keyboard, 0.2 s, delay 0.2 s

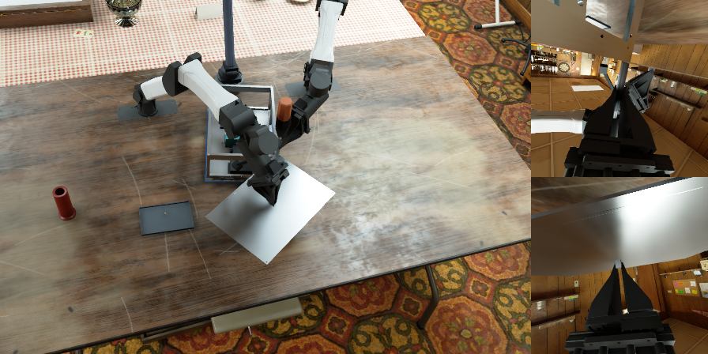R 125 1175 865, 56 68 -47, 63 2 78, 7. L 146 1146 1045, -62 27 -74, 76 1 -64, 10. Camera 2071, 7 78 63, 100 -9 0

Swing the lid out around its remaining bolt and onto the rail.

R> x7 L> x7
